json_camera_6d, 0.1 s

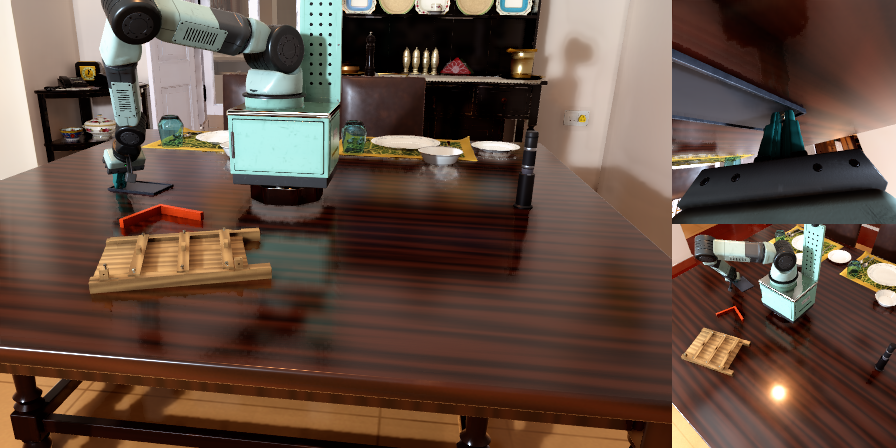R -599 -116 1553, -40 55 73, -79 19 -58, 6. Camera 429, 1 -94 -33
{"arm": {"position": [-0.599, -0.116, 1.553], "rotation": [0.462, 0.811, -0.358, -0.789, 0.192, -0.584], "gripper": 0.006}}

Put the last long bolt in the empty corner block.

{"arm": {"position": [-0.598, -0.118, 1.551], "rotation": [0.467, 0.810, -0.355, -0.786, 0.197, -0.586], "gripper": 0.000}}
